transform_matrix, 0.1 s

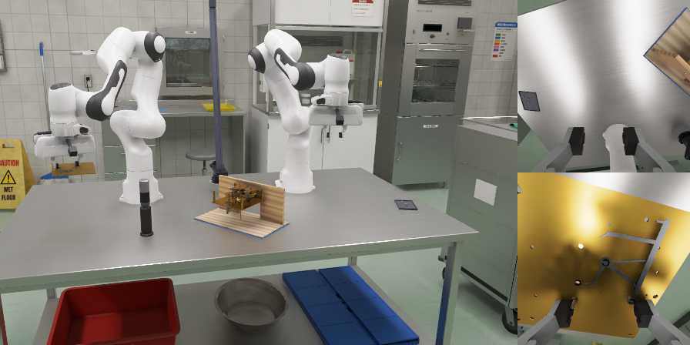R 315 -615 237, -1 -2 -100, 36 -93 1, 61. L 499 341 349, 0 1 -100, -23 -97 -1, 38. Camera 2079 -364 663, -93 25 -26, 25 97 2
right matrix: 0.932 0.363 -0.011 0.315 0.363 -0.932 -0.015 -0.615 -0.016 0.010 -1.000 0.237; gripper: 0.061
left matrix: 0.973 -0.231 0.003 0.499 -0.231 -0.973 0.007 0.341 0.002 -0.007 -1.000 0.349; gripper: 0.038

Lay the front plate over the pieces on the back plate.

right matrix: 0.907 0.421 -0.006 0.350 0.421 -0.907 -0.008 -0.574 -0.009 0.005 -1.000 0.246; gripper: 0.051
left matrix: 0.973 -0.231 0.004 0.499 -0.231 -0.973 0.006 0.341 0.002 -0.007 -1.000 0.349
